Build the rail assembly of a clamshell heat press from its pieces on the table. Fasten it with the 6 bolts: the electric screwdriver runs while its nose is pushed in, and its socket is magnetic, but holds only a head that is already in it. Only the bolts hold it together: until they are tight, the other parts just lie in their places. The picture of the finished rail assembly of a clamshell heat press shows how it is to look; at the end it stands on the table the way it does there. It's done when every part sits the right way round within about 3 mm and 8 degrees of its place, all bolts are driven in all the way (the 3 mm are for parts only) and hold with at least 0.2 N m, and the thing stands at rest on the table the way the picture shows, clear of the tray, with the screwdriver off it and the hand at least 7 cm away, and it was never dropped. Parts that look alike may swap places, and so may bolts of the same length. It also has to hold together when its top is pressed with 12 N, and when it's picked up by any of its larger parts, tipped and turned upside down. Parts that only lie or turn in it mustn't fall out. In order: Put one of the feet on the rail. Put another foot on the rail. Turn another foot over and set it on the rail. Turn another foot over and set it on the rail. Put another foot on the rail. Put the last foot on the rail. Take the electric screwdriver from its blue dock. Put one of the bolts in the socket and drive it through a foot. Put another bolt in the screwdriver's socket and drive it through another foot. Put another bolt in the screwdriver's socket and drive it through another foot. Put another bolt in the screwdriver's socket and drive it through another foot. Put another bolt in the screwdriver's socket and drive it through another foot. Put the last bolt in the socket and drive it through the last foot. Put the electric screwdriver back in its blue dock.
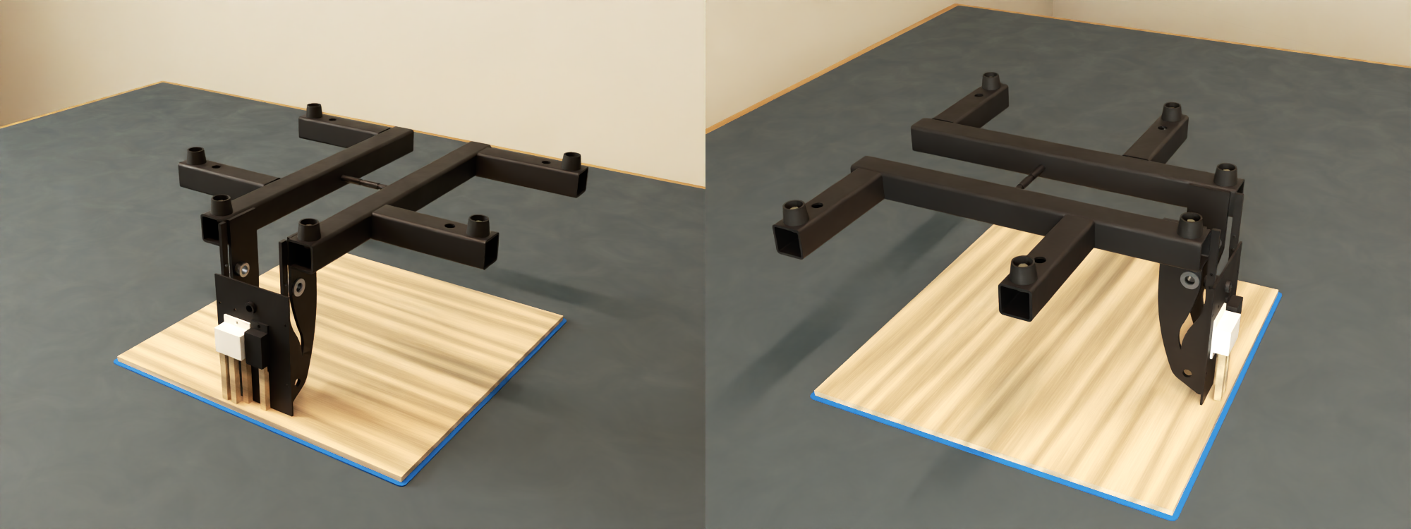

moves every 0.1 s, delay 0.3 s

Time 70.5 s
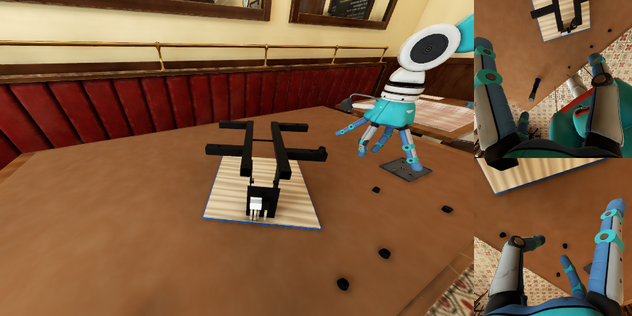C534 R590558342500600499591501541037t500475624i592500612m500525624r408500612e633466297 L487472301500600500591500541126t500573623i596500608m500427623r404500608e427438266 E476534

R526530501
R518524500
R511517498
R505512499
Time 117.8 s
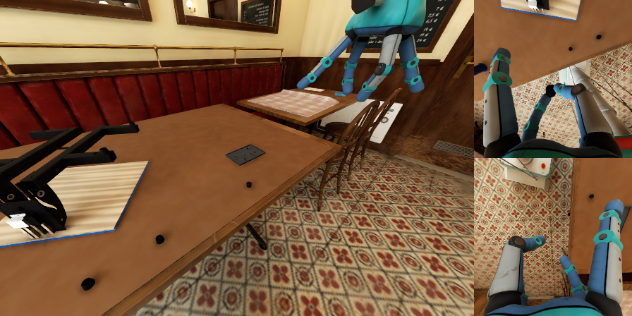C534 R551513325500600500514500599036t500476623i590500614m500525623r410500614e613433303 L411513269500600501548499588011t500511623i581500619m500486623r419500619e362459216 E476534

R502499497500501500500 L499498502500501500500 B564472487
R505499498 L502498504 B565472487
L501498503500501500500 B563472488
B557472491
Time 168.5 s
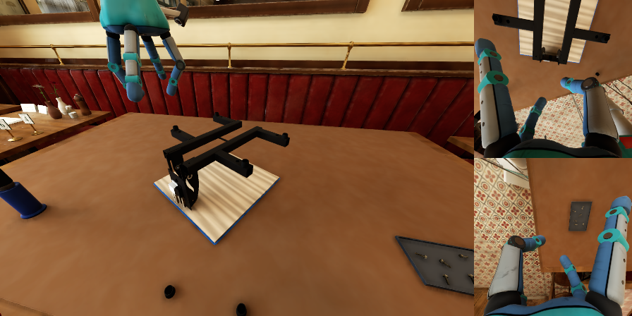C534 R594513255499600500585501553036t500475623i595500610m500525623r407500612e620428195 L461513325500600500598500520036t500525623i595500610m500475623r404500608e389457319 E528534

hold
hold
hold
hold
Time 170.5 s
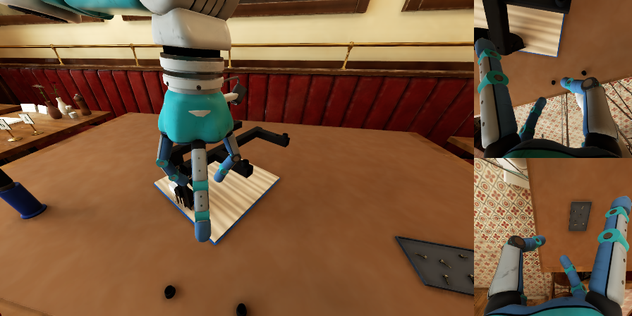C534 R594514255499600500585501553036t500475623i595500610m500525623r407500612e620428195 L483544294487599502597513519036t500525623i595500610m500475623r404500608e432482331 E528534

L472536480499499493500
L471534483499499488500
L475531486499499487500
L481526489499500489500
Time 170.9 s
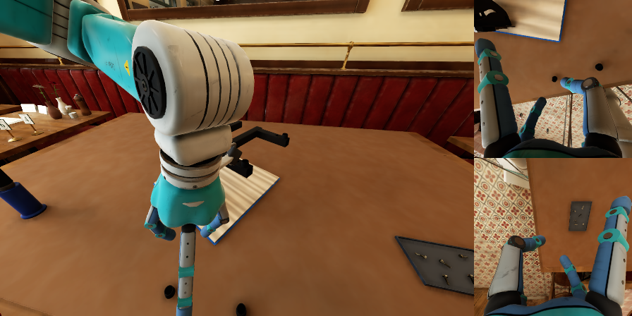C534 R594514255499600500585501553036t500475623i595500610m500525623r407500612e620428195 L475562283482598502597517519036t500525623i595500610m500475623r404500608e428496328 E528534

L489519493499500493500
L495513496500500497500
L498507499e498502499
hold
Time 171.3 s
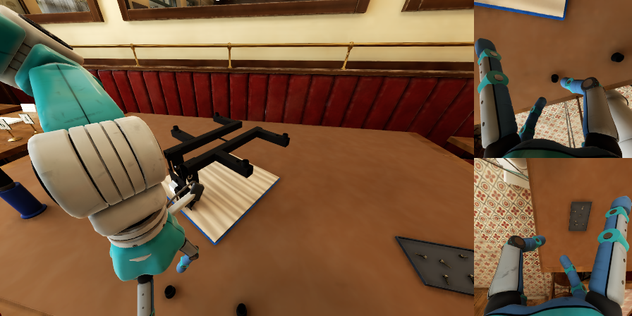C534 R594514255499600500585501553036t500475623i595500610m500525623r407500612e620428195 L466575278498600500598502520036t500525623i595500610m500475623r404500608e413503323 E528534

hold
hold
hold
hold
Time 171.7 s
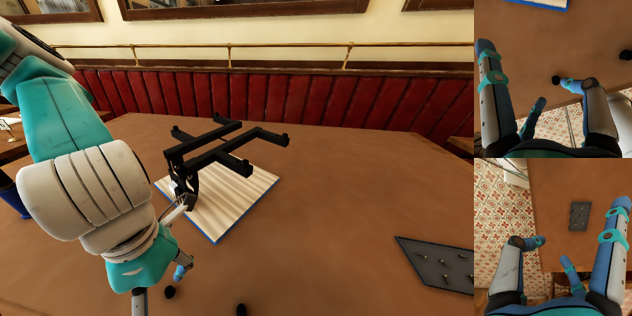C534 R594514255499600500585501553036t500475623i595500610m500525623r407500612e620428195 L465578278500600500598500520036t500525623i595500610m500475623r404500608e412504323 E528534

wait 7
L500500499
L501505497
L502511496
L502516497
L501518498500500499500
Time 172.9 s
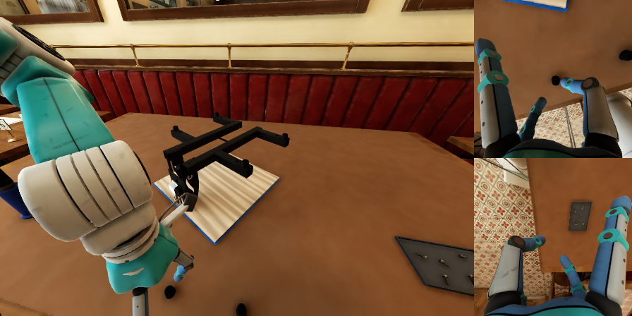C534 R594514255499600500585501553036t500475623i595500610m500525623r407500612e620428195 L465579277500600500598500520036t500525623i595500610m500475623r404500608e413505322 E528534

L500514498
L500508499
L500503500
L500500500
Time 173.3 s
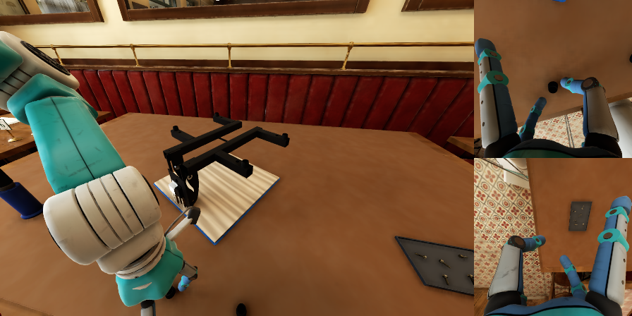C534 R594514255499600500585501553036t500475623i595500610m500525623r407500612e620428195 L466587276500600500598500520036t500525623i595500610m500475623r404500608e413509320 E528534

hold
Lt500496500m500505500
hold
Lt500496500m500505500
Lt500496501m500505500
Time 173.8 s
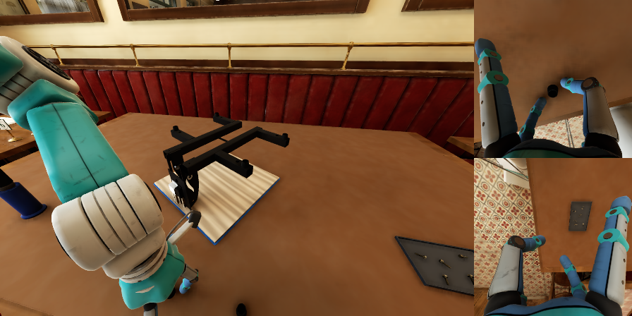C534 R594514255499600500585501553036t500475623i595500610m500525623r407500612e620428195 L466588276500600500598500520036t500525623i595500610m500475623r404500608e413510320 E528534

Lt500496501m500505500
Lt500496500m500505500
Lt500494500m500506500
Lt500494500m500506500
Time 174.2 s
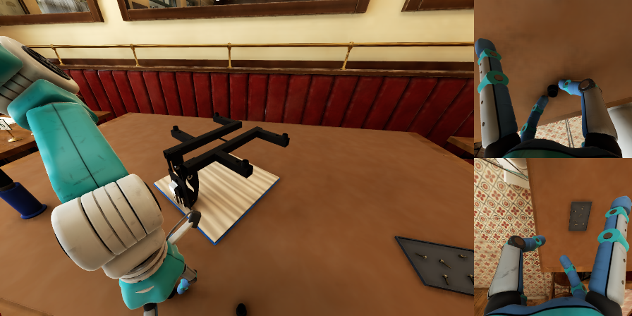C534 R594514255499600500585501553036t500475623i595500610m500525623r407500612e620428195 L466588276500600500598500520025t500520623i595500610m500481623r404500608e413510320 E528534

Lt500495500m500506500
Lt500496500
Lt500496498i501500499m500506497r501500501
Lt500494496i498500502m500509494r505500504
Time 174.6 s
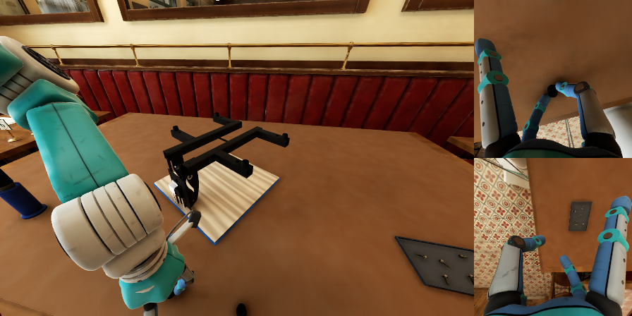C534 R594514255499600500585501553036t500475623i595500610m500525623r407500612e620428195 L466588276500600500598500520014t500514624i595500610m500487624r404500608e413510320 E528534

Li496500503m500509495
L500499499t500492497i495500504m500510496r505500504
Lr505500504
Li495500503r505500504
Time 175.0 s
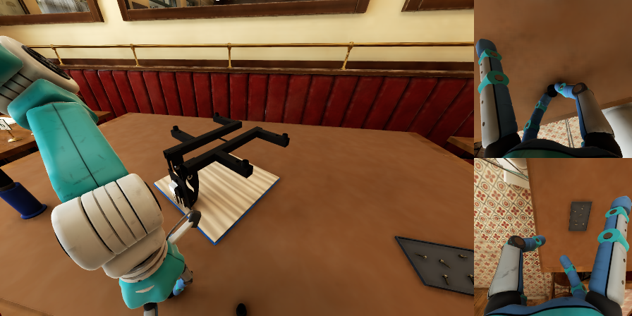C534 R594514255499600500585501553036t500475623i595500610m500525623r407500612e620428195 L466588276500600500598500520011t500513623i593500612m500488623r407500611e413510320 E528534

Li496500503m500510495r506500504
Li496500503r506500504
Li496500503
Li498500501r504500502
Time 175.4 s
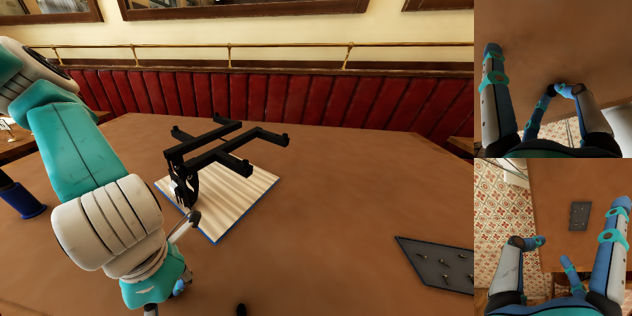C534 R594514255499600500585501553036t500475623i595500610m500525623r407500612e620428195 L466588276500600500598500520011t500512624i587500616m500488624r412500615e413510320 E528534

Li501500499
Li501500499r502500501
Li499500500
Li497500501
Li497500502
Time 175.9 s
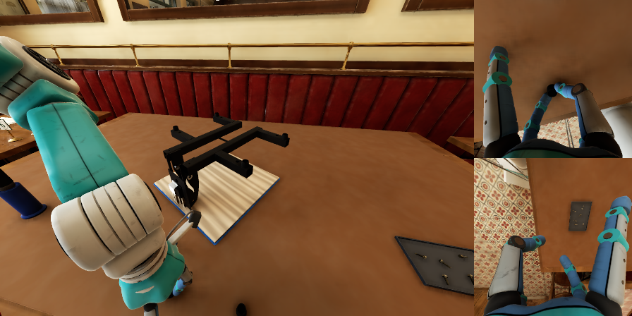C534 R594514255499600500585501553036t500475623i595500610m500525623r407500612e620428195 L466588276500600500598500520011t500512624i585500617m500488624r418500619e413510320 E528534

Li497500502
Li498500501
hold
hold
Lt500492496
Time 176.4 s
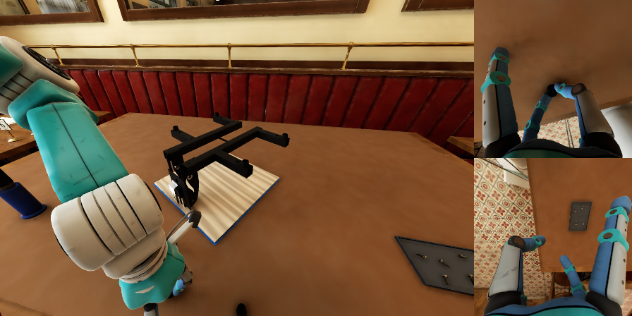C534 R594514255499600500585501553036t500475623i595500610m500525623r407500612e620428195 L466588276500600500598500520011t500512624i581500619m500488624r418500619e413510320 E528534

hold
hold
hold
hold
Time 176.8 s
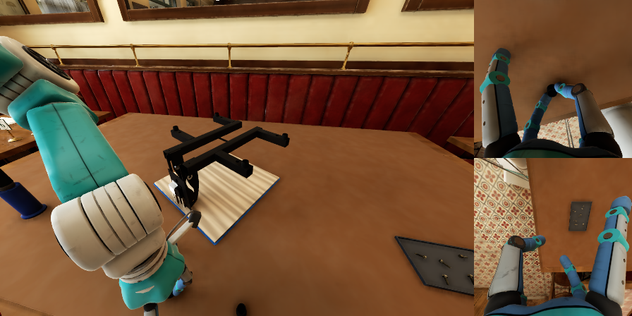C534 R594514255499600500585501553036t500475623i595500610m500525623r407500612e620428195 L466588276500600500598500520011t500512624i581500619m500488624r419500619e413510320 E528534

L500495500
L500489500
L505481501500500501500
L511472503e514487511
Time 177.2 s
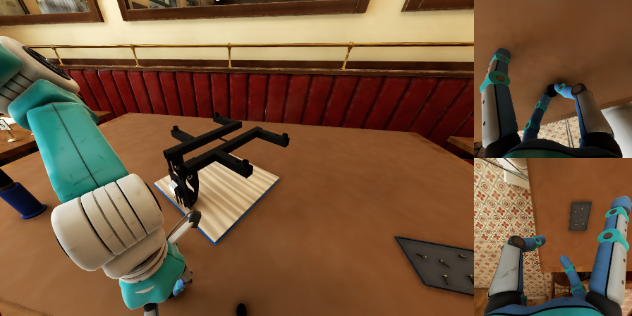C534 R594514255499600500585501553036t500475623i595500610m500525623r407500612e620428195 L466587276500600500598500520011t500512624i581500619m500488624r419500619e413510320 E528534

L519466508500500502500
L526463512500500503500
L529462514500500503500
L528461516501501503500
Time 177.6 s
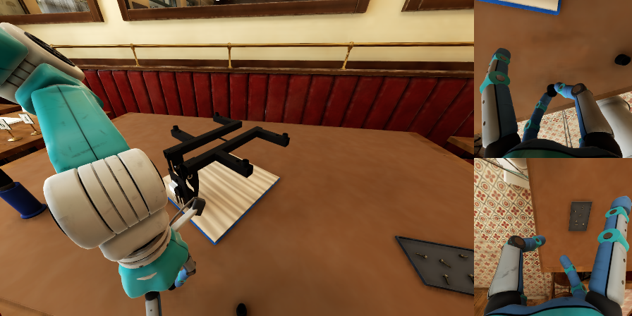C534 R594514255499600500585501553036t500475623i595500610m500525623r407500612e620428195 L471577278499600500598501520011t500512624i581500619m500488624r419500619e418504324 E528534

L525460519501501503500
L521458521500500503500
L512457523
L502458526500500501500e491463507
